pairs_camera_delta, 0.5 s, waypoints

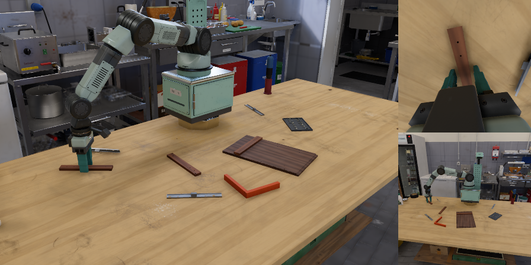R -401 117 1323, 0 92 40, 0 -40 92, 42. Camera 647, 0 -92 -40

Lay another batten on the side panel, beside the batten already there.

position x=+0 y=+0 z=+0 grip=-42
